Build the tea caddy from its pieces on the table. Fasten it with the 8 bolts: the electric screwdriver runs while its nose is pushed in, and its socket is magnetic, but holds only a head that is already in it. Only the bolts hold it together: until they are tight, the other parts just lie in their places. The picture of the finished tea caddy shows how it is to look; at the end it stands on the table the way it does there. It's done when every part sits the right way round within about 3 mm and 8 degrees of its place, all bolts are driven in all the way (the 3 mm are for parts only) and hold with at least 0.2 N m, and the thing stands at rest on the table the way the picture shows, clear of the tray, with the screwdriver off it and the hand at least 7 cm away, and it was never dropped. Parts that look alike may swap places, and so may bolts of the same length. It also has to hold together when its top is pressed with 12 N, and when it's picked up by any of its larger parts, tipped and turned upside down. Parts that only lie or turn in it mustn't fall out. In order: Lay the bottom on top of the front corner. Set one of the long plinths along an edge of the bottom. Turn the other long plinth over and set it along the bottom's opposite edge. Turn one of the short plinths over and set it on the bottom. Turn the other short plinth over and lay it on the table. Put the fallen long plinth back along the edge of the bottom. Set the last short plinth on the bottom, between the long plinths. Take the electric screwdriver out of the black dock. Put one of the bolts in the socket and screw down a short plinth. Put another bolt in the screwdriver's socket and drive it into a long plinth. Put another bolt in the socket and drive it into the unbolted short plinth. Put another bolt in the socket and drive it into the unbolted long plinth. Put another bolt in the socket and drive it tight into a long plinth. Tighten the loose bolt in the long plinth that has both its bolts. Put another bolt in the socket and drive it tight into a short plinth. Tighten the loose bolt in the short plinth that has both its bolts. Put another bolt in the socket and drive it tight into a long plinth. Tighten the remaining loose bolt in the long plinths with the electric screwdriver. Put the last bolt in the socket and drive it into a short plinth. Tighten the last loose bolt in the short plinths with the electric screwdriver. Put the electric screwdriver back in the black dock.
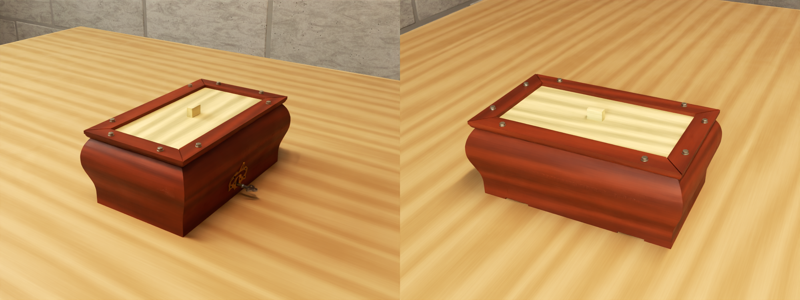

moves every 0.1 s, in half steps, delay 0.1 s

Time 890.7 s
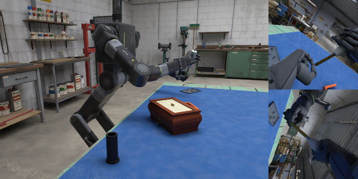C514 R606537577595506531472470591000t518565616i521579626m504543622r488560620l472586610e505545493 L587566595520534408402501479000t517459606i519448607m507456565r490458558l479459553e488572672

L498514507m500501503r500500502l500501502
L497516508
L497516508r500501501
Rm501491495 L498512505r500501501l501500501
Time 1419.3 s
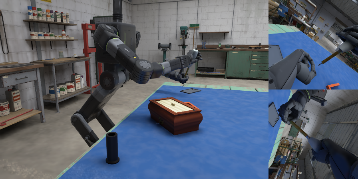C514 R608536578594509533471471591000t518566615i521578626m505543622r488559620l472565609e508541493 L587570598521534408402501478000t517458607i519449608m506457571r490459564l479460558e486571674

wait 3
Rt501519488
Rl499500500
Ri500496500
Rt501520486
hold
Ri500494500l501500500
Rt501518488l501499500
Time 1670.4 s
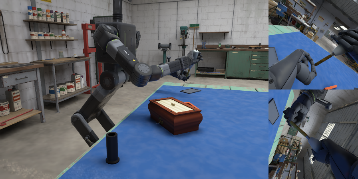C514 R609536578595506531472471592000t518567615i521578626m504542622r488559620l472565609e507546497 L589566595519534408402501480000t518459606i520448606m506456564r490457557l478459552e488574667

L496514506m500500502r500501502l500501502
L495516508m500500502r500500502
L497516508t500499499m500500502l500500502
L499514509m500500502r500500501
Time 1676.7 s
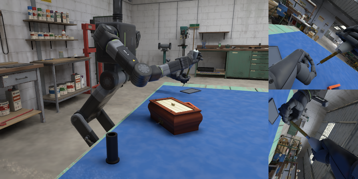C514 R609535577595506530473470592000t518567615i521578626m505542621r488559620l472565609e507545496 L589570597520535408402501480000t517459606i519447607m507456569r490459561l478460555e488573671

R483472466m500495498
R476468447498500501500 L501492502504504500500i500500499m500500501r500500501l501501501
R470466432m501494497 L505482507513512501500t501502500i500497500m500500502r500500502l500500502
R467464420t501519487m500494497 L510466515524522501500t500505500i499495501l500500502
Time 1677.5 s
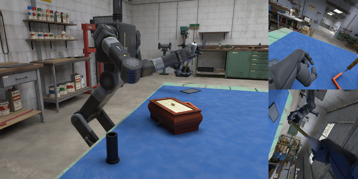C514 R598524552595507531472472592000t518567615i521578626m505542622r488559620l472565609e493537476 L592559602494563422400502509001t517465606i518441608m507456573r490459565l478460559e514560690

R484486463 L517446523546540491500l501501501
R490490478 L512452519538536492500
Rm501493496 L508460516529528493500
L502476510518516495500
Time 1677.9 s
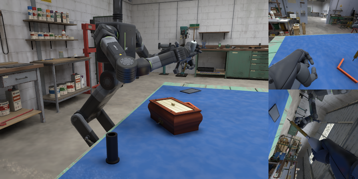C514 R596522547595507531472471592000t518567615i521578626m504542622r488559620l472565609e489536474 L594551606482582446406501533002t517465606i518441608m507456574r490459566l479461560e532545697

L500488504
Rm501494497 L497496499502502499500
hold
hold
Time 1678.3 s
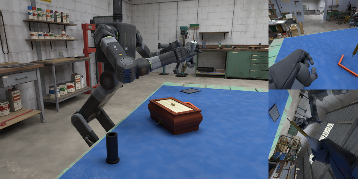C514 R596522547595507531472472592000t518567615i521578626m504542622r488559620l472565609e489536474 L595550607481584449407501537002t517465606i518441608m507456574r490459566l479461560e534543697

Rm501493496
hold
hold
Rm501494498 B499495500
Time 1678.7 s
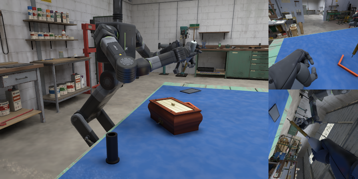C514 R596522547595507531472471592000t518567615i521578626m505542621r488559620l472565609e489536474 L595550607481584449407501536002t517465606i518441608m507456574r490459566l479461560e534543697

B497484500
Rm501494497 B494470501
Rm502492495 B492457501
B490448500
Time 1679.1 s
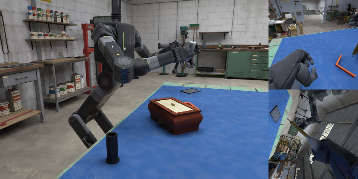C514 R590522538595507531472472592000t518567615i521578626m504542622r488559620l472565609e483536464 L589550598481584449407501536002t517465606i518441608m507456574r490459566l479461560e528544687

B488443500
Rm501493496 B488442501
B489444501
Rm501494497 B491452501
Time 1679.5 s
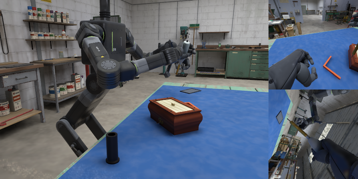C514 R576522515595506531472471592000t518567615i521578626m505542621r488559620l472565609e470536443 L574549575481584449407501536002t517465606i518441608m507456574r490459566l479461560e514543666

B493461501
B495475500
B498489500
hold
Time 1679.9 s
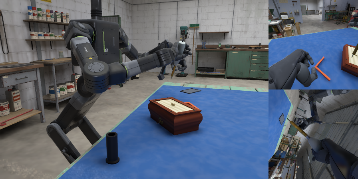C514 R569522504595506532471471591000t518567615i521578626m504542622r488559620l472565609e464536432 L568549564481584449407501536002t517465606i518441608m507456574r490459566l479461560e507543656

hold
hold
hold
hold
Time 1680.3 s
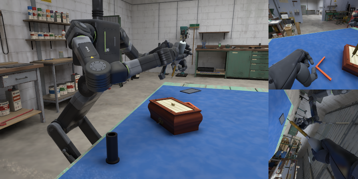C514 R571522506595507532472472592000t518567615i521578626m504542622r488559620l472565609e464536433 L569550566481584449407501536002t517465606i518441608m507456574r490459566l479461560e508543656

Rt501518488
hold
L499498503
Rl499500500
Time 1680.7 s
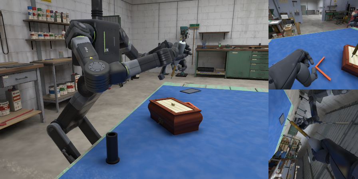C514 R570522506595507532472471592000t518567615i521578626m504542622r488559620l472565609e464536432 L569550566481584449407501536002t517465606i518441608m507456574r490459566l479461560e508543656

hold
Rl500499500
hold
hold
hold
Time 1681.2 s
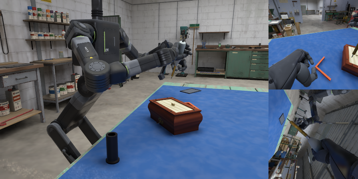C514 R570522506595507532472472592000t518567615i521578626m504542622r488559620l471564609e464536432 L569549566481584449407501536002t517465606i518441608m507456574r490459566l479461560e508543656

hold
hold
hold
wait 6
Rl501500500
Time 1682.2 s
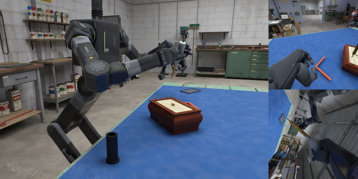C514 R570522506595507532472471592000t518567615i521578626m504542622r488559620l471564609e464536432 L569549566481584449407501536002t517465606i518441608m507456574r490459566l479461560e508543656

R497498493498500501500 L497500493
R494500483496502501500 L495500482
R493504464494504500500m501494497 L492504462
R491506448489506498500 L487508445502500499500
R488508430484508498500 L482514425
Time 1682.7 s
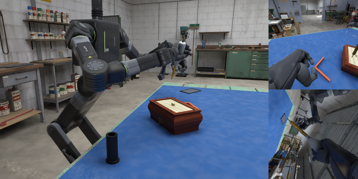C514 R570523501595507530473475593000t518567615i521578626m504542622r488559620l472565609e461535430 L568551561481584449407501536002t517465606i518441608m507456574r490459566l479461560e510546651

R485510416480510497500m501493496 L481520411504500499500
R486512413480510497500 L480524403
R488512413480510497500m501494497 L478524399504500499500
R489512414480510497500t501519487 L478524399
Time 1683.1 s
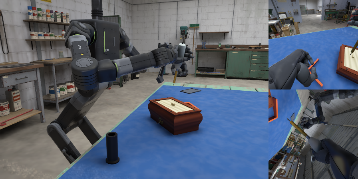C514 R567526485597508522479488597000t518567615i521578626m505542622r488559620l472565609e452531425 L565555543481585451407501536002t517465606i518441608m507456574r490459566l479461560e516554636

R487510415480510497500 L480520403
R487510415478510498500l499500500 L479522401504500499500
R487508415478510498500 L477522400
R487510417480512499500 L478522397503498497500
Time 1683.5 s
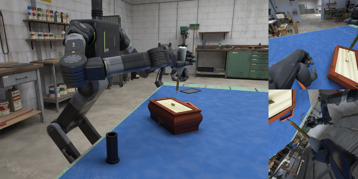C514 R565528467599508514485504599000t518567615i521578626m504542622r488559620l472565609e444527421 L561560522482586453407500536002t517465606i518441608m507456574r490459566l479461560e519560618

R485512416482512498500l500499500 L480522396
R487516428484508498500 L482520408501500497500
R491522443487506499500l501499500 L486518424
R494526468491504499500l501500500 L490512446502500499500e502498454
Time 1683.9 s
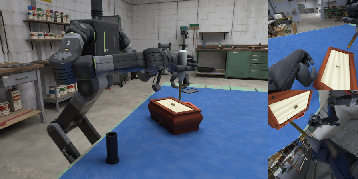C514 R562532450600506507492516598000t518567615i521578626m504542622r488559620l471564609e439526420 L557565502483587454407501536002t517465606i518441608m507456574r490459566l479461560e519562601

R497524486 L492508467e509494473
R497518499498502501500 L494502485
R498512501499502503500
hold
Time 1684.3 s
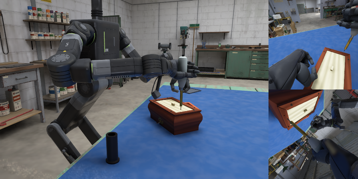C514 R562537446600506505494519598000t518567615i521578626m504542622r488559620l472565609e438528420 L556567495483588455407500536002t517465606i518441608m507456574r490459566l479461560e520562597

hold
R499498503
hold
hold
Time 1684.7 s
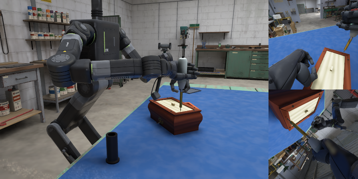C514 R562538446600507505494519598000t518567615i521578626m504542622r488559620l472565609e438528420 L556567495483588455407501536002t517465606i518441608m507456574r490459566l479461560e520562597

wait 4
Rl499500500
hold
hold
hold
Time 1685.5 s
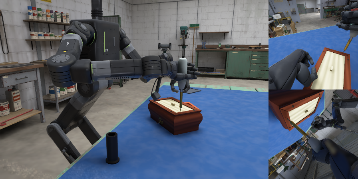C514 R562538446600507505494519598000t518567615i521578626m504542622r488559620l471565609e438528420 L556567495483588455407500536002t517465606i518441608m507456574r490459566l479461560e520562597

Rl501499500
hold
hold
hold
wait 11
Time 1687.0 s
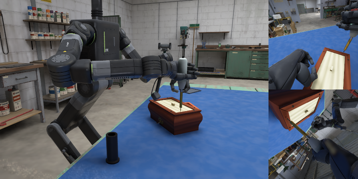C514 R562538446600507505494519598000t518567615i521578626m504542622r488559620l472564609e438528420 L556567495483588455407501536002t517465606i518441608m507456574r490459566l479461560e520562597

hold
hold
hold
hold
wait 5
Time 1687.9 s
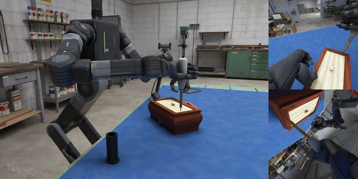C514 R562538446600507505494519598000t518567615i521578626m504542622r488559620l472564609e438528420 L556567495483588455407501536002t517465606i518441608m507456574r490459566l479461560e520562597

hold
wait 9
R498500505
R498502507
R501502508
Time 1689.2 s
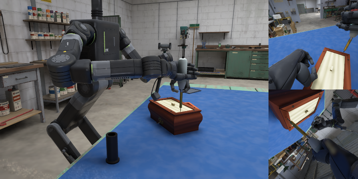C514 R562539447600507505494519598000t518567615i521578626m504542622r488559620l472564609e438528421 L556567495483588455407501536002t517465606i518441608m507456574r490459566l479461560e520562597

R500502506
R500502506
R500502504
R500500504
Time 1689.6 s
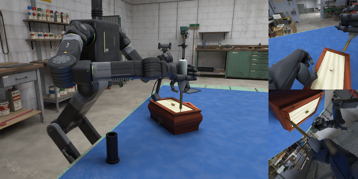C514 R562540447600507505494519598000t518567615i521578626m504542622r488559620l472564609e438529421 L556567495483588455407501536002t517465606i518441608m507456574r490459566l479461560e520562597

R499500503
hold
R497498503
R498498505
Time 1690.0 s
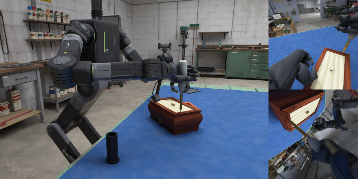C514 R562540447600507505494519598000t518567615i521578626m504542622r488559620l472564609e438529421 L556567495483588455407501536002t517465606i518441608m507456574r490459566l479461560e520562597

hold
hold
R499498503
hold
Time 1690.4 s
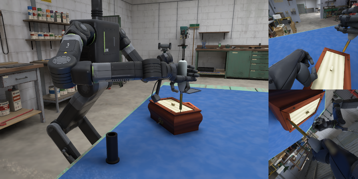C514 R562540448600507505494519598000t518567615i521578626m504542622r488559620l472564609e438529421 L556567495483588455407501536002t517465606i518441608m507456574r490459566l479461560e520562597

R496498501
hold
R498496501
R501496502
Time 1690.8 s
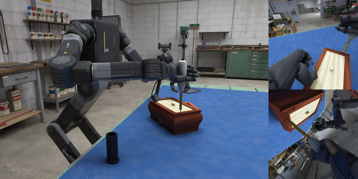C514 R562540447600507505494519598000t518567615i521578626m504542622r488559620l472564609e438529421 L556567495483588455407501536002t517465606i518441608m507456574r490459566l479461560e520562597

hold
hold
hold
hold
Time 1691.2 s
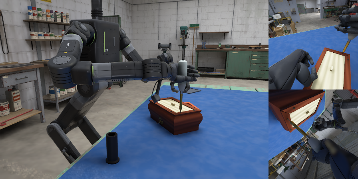C514 R562540447600507505494519598000t518567615i521578626m504542622r488559620l472564609e438529421 L556567495483588455407501536002t517465606i518441608m507456574r490459566l479461560e520562597

Rt502519488
hold
Rt502519487
hold
Rt502521486
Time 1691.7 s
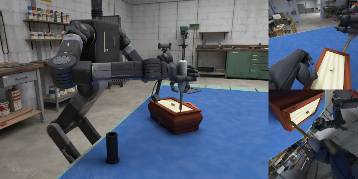C514 R562540447600507505494519598000t518566615i521578626m504542622r488559620l472564609e438529421 L556567495483588455407501536002t517465606i518441608m507456574r490459566l479461560e520562597

hold
hold
hold
hold
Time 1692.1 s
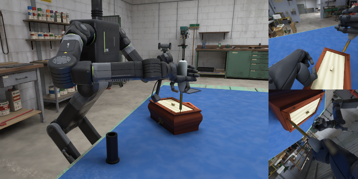C514 R562540447600507505494519598000t518566616i521578626m504542622r488559620l472564609e438529421 L556567495483588455407501536002t517465606i518441608m507456574r490459566l479461560e520562597

hold
hold
hold
hold
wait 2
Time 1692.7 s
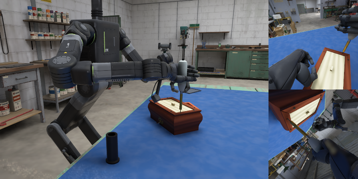C514 R562540447600507505494519598000t518566616i521578626m504542622r488559620l472564609e438529421 L556567495483588455407501536002t517465606i518441608m507456574r490459566l479461560e520562597

hold
hold
hold
hold
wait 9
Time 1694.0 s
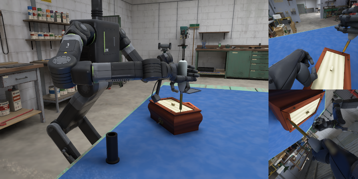C514 R562540447600507505494519598000t518566616i521578626m504542622r488559620l472564609e438529421 L556567495483588455407501536002t517465606i518441608m507456574r490459566l479461560e520562597

hold
hold
hold
hold
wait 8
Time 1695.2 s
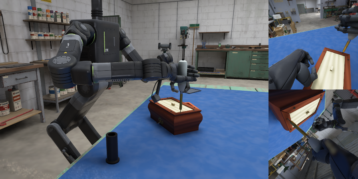C514 R562540447600507505494519598000t518566616i521578626m504542622r488559620l472564609e438529421 L556567495483588455407501536002t517465606i518441608m507456574r490459566l479461560e520562597

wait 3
R499494503
hold
R499492503
R499494503
R499496503500500500500
R499498503
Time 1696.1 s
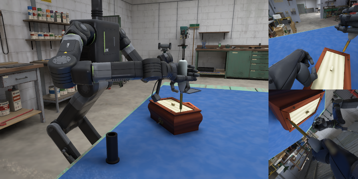C514 R562540447600507505494519598000t518566616i521578626m504542622r488559620l472564609e438529421 L556567495483588455407501536002t517465606i518441608m507456574r490459566l479461560e520562597

R499498503
R499498503
hold
R500498504
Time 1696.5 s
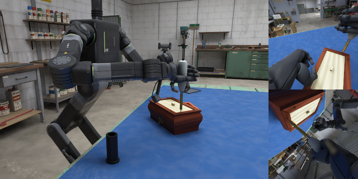C514 R562540447600506505494519598000t518566616i521578626m504542622r488559620l472564609e438530421 L556567495483588455407501536002t517465606i518441608m507456574r490459566l479461560e520562597

hold
hold
R497498503
R496498501
